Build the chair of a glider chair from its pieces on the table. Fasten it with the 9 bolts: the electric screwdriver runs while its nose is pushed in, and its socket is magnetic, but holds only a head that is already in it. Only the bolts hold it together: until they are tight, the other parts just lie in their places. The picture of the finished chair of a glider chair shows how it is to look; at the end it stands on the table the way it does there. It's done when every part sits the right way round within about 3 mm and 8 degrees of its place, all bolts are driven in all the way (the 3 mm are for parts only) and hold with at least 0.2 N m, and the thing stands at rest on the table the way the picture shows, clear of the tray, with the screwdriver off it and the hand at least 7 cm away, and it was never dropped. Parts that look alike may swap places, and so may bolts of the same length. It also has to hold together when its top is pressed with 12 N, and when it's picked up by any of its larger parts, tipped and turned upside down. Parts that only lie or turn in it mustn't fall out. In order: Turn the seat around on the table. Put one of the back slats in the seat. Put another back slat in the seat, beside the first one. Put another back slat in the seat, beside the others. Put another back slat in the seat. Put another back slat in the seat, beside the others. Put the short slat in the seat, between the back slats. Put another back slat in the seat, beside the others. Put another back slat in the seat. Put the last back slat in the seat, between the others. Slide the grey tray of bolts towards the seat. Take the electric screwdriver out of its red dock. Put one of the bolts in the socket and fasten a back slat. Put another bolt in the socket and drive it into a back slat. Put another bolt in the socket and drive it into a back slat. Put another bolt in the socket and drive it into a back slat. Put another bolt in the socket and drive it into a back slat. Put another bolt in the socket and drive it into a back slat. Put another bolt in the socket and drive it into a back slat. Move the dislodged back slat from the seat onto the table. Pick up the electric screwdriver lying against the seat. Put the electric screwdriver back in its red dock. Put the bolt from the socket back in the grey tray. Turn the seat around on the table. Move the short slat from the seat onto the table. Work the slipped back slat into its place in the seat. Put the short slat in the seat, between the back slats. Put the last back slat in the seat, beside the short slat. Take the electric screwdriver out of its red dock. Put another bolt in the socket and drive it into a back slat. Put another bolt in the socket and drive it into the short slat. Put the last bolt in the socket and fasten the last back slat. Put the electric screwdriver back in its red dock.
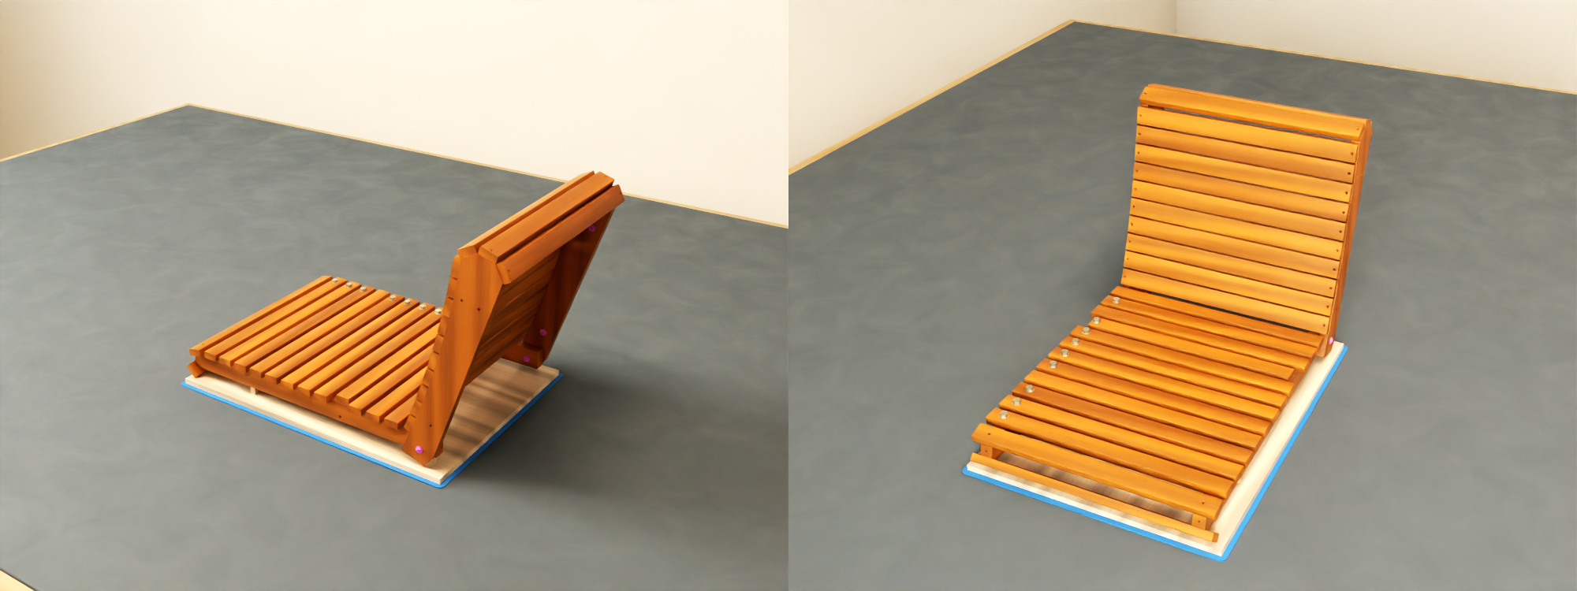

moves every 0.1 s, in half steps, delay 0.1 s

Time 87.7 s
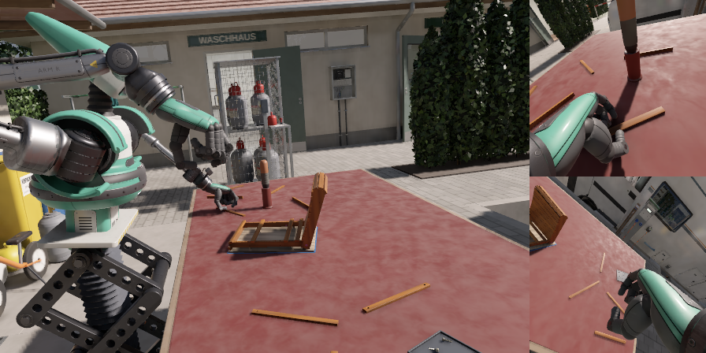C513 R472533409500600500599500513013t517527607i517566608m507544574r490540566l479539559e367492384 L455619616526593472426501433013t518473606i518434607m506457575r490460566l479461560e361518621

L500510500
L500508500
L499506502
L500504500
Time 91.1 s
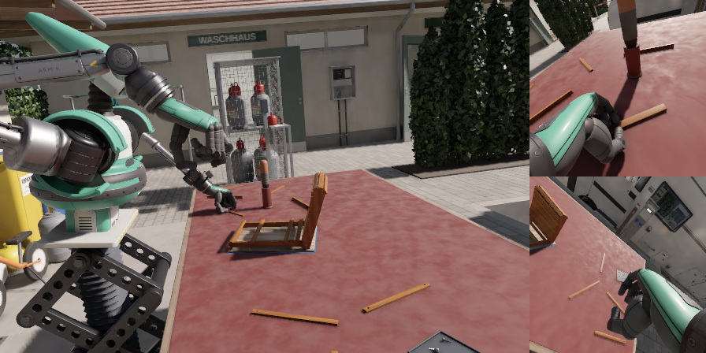C513 R472533409500600500599500513013t517527607i517566608m507544574r490540566l479539559e367492384 L455622617526593472426501433002t518467606i519443608m506457573r490460564l479461558e363520622

Lm500500497r500500497l500500498
Lm500500497l500500498
Lm500500497r500499498l500499498
Lt500497498m500500497
Lr499499499l500499499
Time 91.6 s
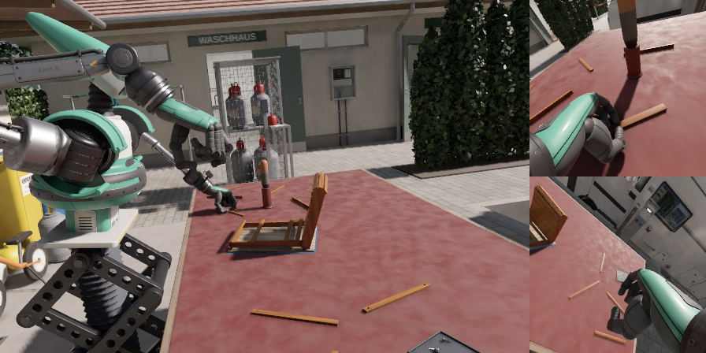C513 R472533409500600500599500513013t517527607i517566608m507544574r490540566l479539559e367492384 L455621617526593472426501433002t518467607i519443608m506456568r491460560l479460555e363520622

Lr499499499l500499499
hold
L501498498r500499499
L500486500m500499500
L501468498
L507454486500504500500
